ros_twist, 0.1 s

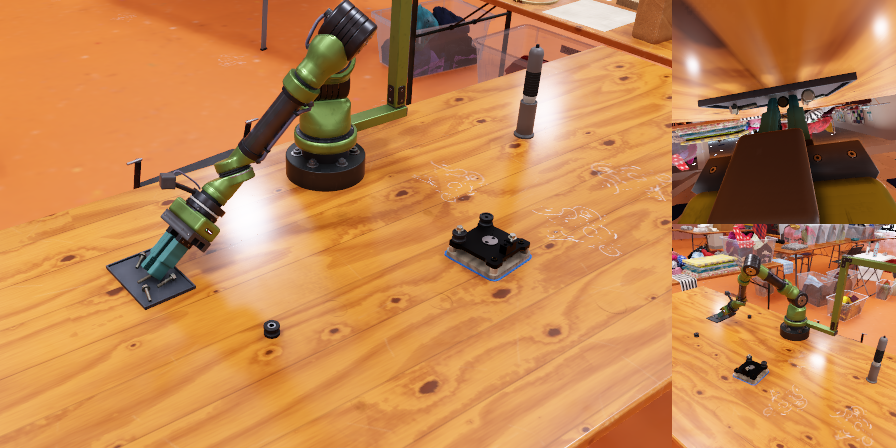R 141 -460 22, 4 -79 -61, 100 5 0, 13. Camera 1199 -852 815, -68 50 -54, 59 81 1

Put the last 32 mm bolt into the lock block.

twist: {linear: {x: 0.009, y: 0.005, z: 0.026}, angular: {x: 0.00, y: 0.00, z: 0.00}}
gripper: {position: 0.000}
